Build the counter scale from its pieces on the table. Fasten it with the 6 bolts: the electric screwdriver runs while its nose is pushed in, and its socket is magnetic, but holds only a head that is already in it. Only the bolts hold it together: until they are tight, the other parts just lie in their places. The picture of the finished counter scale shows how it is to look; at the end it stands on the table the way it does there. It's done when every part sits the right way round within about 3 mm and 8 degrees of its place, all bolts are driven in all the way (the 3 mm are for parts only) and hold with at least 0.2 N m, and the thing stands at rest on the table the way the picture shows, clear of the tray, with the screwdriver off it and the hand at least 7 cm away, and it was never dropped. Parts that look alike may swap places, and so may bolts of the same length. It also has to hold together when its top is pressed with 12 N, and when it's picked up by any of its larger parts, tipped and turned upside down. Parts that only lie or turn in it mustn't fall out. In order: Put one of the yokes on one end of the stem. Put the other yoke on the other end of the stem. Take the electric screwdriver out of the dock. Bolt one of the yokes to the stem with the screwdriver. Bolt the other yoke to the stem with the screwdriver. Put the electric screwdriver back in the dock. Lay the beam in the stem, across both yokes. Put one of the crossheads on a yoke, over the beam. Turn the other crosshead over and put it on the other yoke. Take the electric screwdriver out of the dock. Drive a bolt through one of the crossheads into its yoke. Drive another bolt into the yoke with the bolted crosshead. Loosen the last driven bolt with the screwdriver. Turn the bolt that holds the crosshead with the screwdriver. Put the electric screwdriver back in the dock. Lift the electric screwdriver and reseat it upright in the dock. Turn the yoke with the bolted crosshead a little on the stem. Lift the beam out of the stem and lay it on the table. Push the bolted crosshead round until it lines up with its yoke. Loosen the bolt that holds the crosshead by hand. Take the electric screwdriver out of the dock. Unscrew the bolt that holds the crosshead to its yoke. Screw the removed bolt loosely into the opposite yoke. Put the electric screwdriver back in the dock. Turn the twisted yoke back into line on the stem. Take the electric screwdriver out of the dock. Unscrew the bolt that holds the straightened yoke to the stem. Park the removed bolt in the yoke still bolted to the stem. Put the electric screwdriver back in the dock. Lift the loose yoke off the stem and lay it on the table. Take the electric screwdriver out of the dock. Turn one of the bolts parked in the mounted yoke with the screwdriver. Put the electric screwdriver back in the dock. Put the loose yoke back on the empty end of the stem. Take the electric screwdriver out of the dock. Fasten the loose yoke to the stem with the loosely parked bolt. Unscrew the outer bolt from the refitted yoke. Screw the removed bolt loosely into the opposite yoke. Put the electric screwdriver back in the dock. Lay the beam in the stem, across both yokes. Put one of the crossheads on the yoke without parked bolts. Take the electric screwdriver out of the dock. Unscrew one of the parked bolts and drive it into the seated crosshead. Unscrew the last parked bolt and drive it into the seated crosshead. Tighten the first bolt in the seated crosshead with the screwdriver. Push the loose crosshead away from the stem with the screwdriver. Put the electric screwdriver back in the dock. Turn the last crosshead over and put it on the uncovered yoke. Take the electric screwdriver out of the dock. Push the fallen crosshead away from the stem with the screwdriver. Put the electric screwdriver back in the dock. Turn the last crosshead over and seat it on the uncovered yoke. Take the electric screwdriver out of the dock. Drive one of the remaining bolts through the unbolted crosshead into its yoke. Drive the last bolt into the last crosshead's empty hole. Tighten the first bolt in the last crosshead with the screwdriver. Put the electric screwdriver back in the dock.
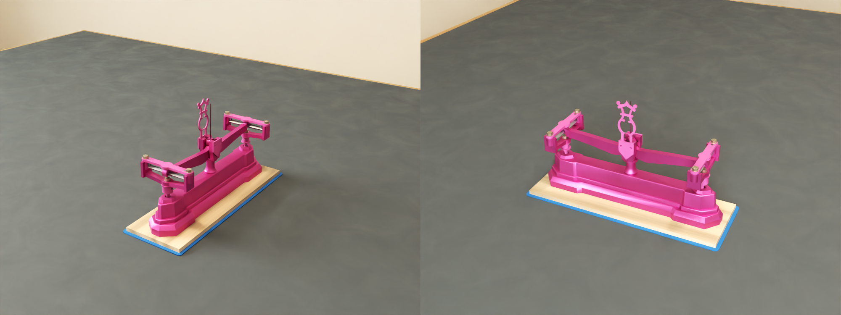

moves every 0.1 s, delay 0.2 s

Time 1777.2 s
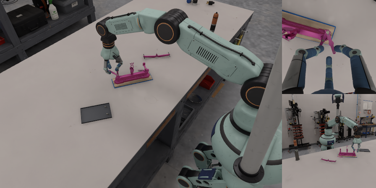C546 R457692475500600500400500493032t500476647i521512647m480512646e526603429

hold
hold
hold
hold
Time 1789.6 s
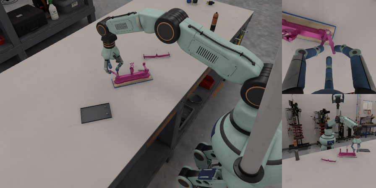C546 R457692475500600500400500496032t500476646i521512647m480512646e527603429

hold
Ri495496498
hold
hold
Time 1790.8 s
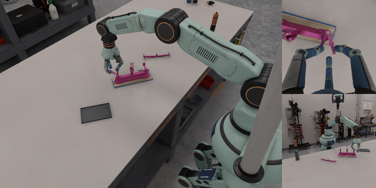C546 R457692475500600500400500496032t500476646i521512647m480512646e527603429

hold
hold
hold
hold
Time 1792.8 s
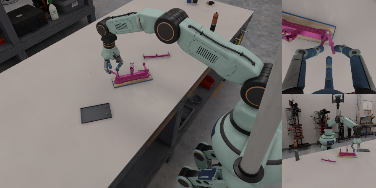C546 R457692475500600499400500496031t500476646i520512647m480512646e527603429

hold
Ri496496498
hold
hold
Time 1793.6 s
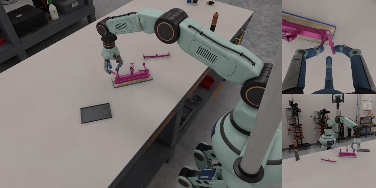C546 R457692475500600500400500496032t500476646i521512646m480512646e527603429

hold
hold
hold
hold
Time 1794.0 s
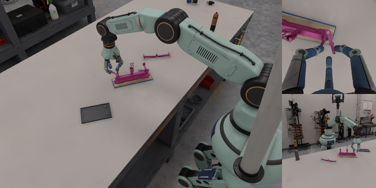C546 R457692475500600500400500496032t500476646i521512647m480512646e527603429

hold
hold
hold
hold
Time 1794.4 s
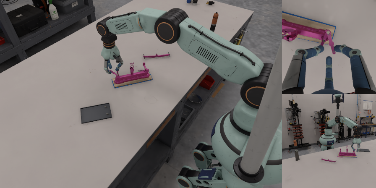C546 R457692475500600500400500496032t500476646i521512647m480512646e527603429

hold
Rt500500501
hold
hold
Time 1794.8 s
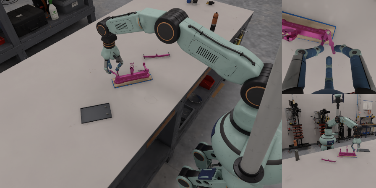C546 R457692475500600500400500496032t500476646i521512647m480512646e527603429

hold
Ri496495498
hold
hold
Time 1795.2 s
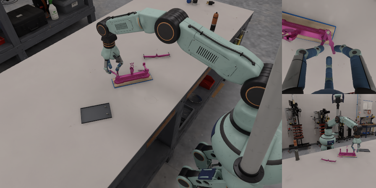C546 R457692475500600500400500496032t500476647i521512647m480512646e527603429

hold
hold
Rt500500499
Ri495496498
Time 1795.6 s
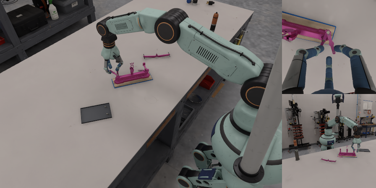C546 R457692475500600500400500496032t500476647i521512647m480512646e527603429

hold
hold
hold
hold
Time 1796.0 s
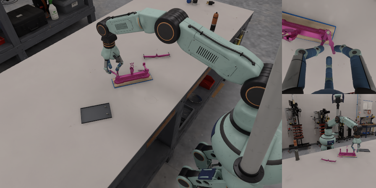C546 R457692475500600500400500496032t500476646i521512647m480512646e527603429

hold
hold
hold
Ri496496498
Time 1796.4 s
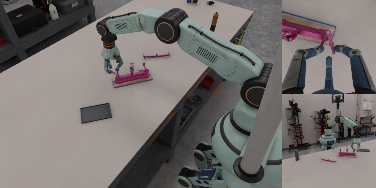C546 R457692475500600500400500496032t500476646i521512647m480512646e527603429

hold
hold
hold
hold
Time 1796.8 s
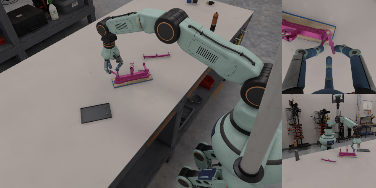C546 R457692475500600500400500496031t500476646i521512647m480512646e527603429

hold
hold
hold
hold
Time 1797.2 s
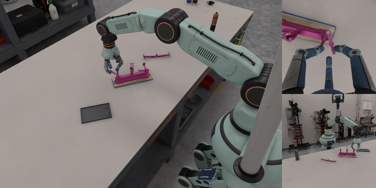C546 R457692475500600500400500496031t500476646i521512647m480512646e527603429

hold
hold
hold
hold
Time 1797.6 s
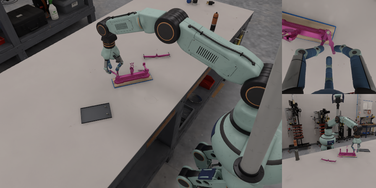C546 R457692475500600500400500496031t500476646i521512647m480512646e527603429

R501500501500501500500
hold
R501500501500501500500
R501500501500501500500
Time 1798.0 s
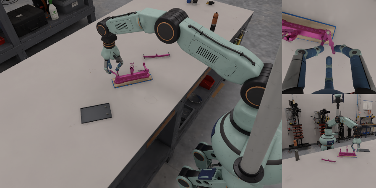C546 R458692475500600499400500497031t500476646i521512647m480512646e527603429

R501500501500501500500
R501500501500501500500
hold
hold
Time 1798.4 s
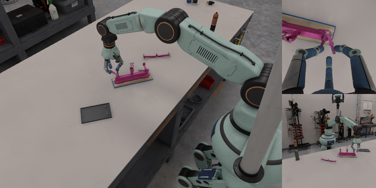C546 R458692475500600499400500498032t500476646i521512647m480512646e527603429

hold
hold
hold
hold
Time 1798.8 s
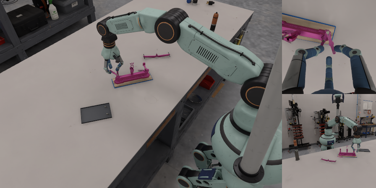C546 R458692475500600499400500498032t500476646i521512647m480512646e527603429

hold
hold
hold
hold
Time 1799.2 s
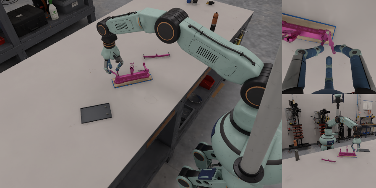C546 R458692475500600499400500498032t500476646i521512647m480512646e527603429

hold
hold
hold
hold
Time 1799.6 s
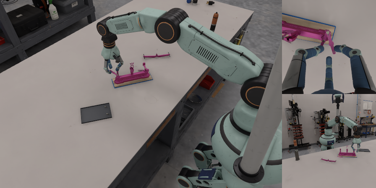C546 R458692475500600499400500498032t500476646i521512647m480512646e527603429

hold
hold
hold
hold
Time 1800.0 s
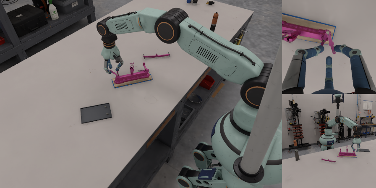C546 R458692475500600499400500498032t500476646i521512647m480512646e527603429

hold
hold
hold
hold
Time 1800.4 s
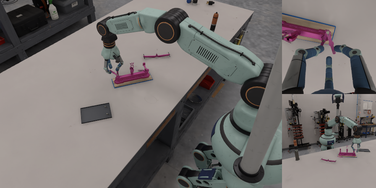C546 R458692475500600499400500498032t500476646i521512647m480512646e527603429

hold
hold
hold
hold
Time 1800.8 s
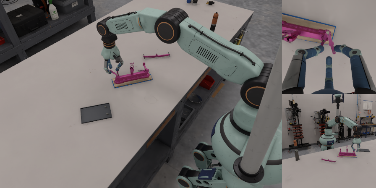C546 R458692475500600499400500498032t500476646i521512647m480512646e527603429

hold
hold
hold
hold
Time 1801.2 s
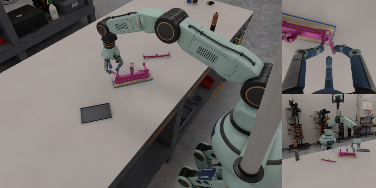C546 R458692475500600499400500498032t500476646i521512647m480512646e527603429

hold
hold
hold
hold
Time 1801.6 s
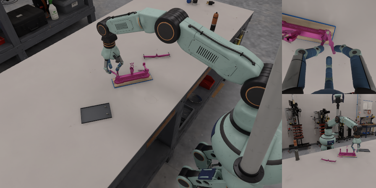C546 R458692475500600499400500498032t500476646i521512647m480512646e527603429

hold
hold
hold
hold
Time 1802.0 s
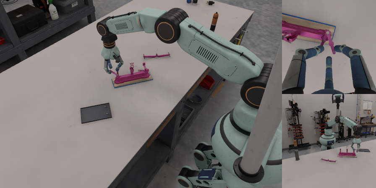C546 R458692475500600499400500498032t500476646i521512647m480512646e527603429

hold
hold
hold
hold
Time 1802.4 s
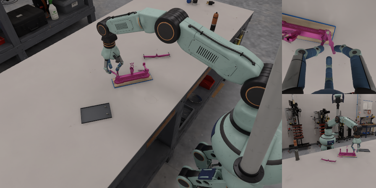C546 R458692475500600499400500498032t500476646i521512647m480512646e527603429

hold
hold
hold
hold
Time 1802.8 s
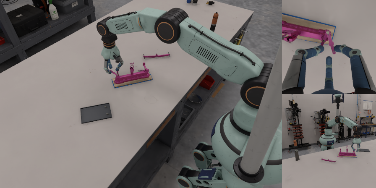C546 R458692475500600499400500498032t500476646i521512647m480512646e527603429

hold
hold
hold
hold
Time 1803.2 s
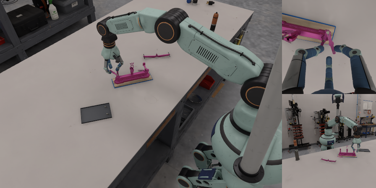C546 R458692475500600499400500498032t500476646i521512647m480512646e527603429

hold
Ri495496498
hold
hold
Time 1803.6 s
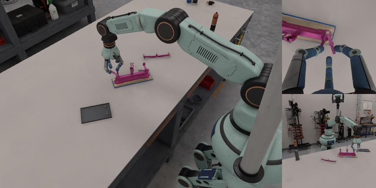C546 R458692475500600499400500498032t500476646i521512647m480512646e527603429

hold
hold
hold
hold
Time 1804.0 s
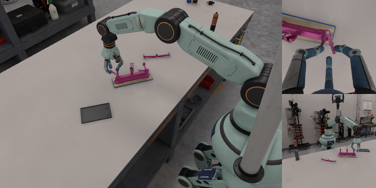C546 R458692475500600499400500498032t500476646i521512647m480512646e527603429

hold
hold
hold
hold
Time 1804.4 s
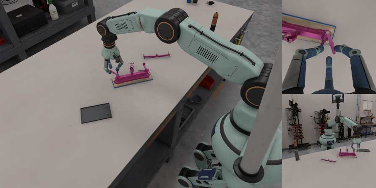C546 R458692475500600499400500498032t500476646i521512647m480512646e527603429

hold
hold
hold
hold
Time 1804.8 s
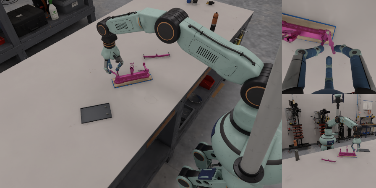C546 R458692475500600499400500498032t500476646i521512647m480512646e527603429

hold
hold
hold
hold
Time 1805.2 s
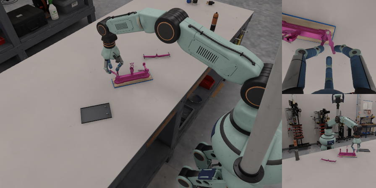C546 R458692475500600499400500498032t500476646i521512647m480512646e527603429

hold
hold
hold
hold
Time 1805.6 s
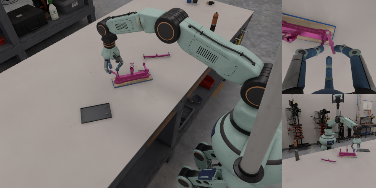C546 R458692475500600499400500498032t500476646i521512647m480512646e527603429

hold
hold
Ri496496498
hold
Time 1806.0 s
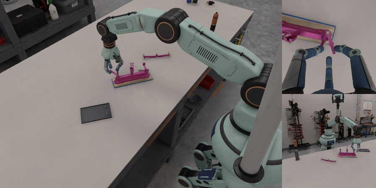C546 R458692475500600499400500498032t500476646i521512647m480512646e527603429

hold
hold
hold
hold
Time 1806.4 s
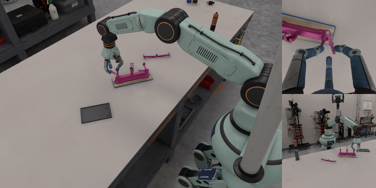C546 R458692475500600499400500498032t500476646i521512647m480512646e527603429

hold
hold
hold
hold
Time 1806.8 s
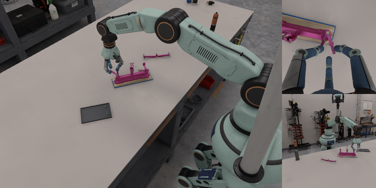C546 R458692475500600499400500498032t500476646i521512647m480512646e527603429

hold
hold
hold
hold
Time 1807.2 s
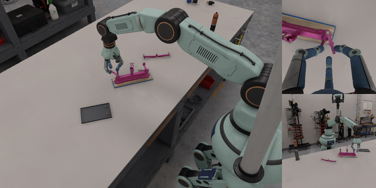C546 R458692475500600499400500498032t500476646i521512647m480512646e527603429

hold
hold
hold
R501500501500501500500
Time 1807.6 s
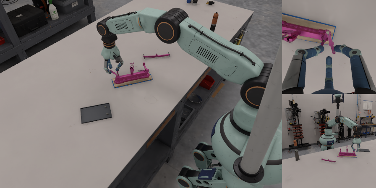C546 R458692475500600499400500498032t500476646i521512646m480512646e527603429

hold
R501500502500501500500
R502500502500502500500
hold
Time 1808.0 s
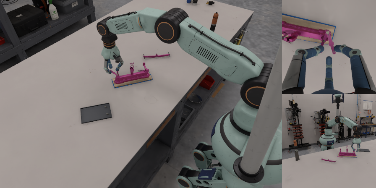C546 R458692475500600499400500500032t500476646i521512647m480512646e527603429

hold
hold
hold
Ri494495498
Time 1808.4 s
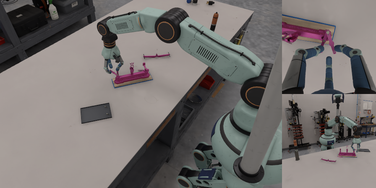C546 R458692475499600499400499501032t500476646i522512647m480512646e527603429

hold
hold
hold
hold
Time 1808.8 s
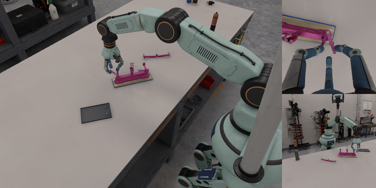C546 R458692475499600499400499501032t500476646i522512647m480512646e527603429

Ri493495498
hold
hold
Ri493495497
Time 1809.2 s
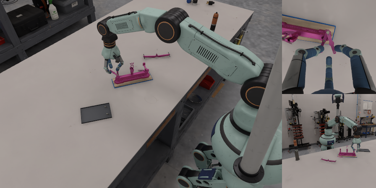C546 R458692475499600499400499501032t500476646i521513647m480512646e527603429

hold
hold
hold
hold
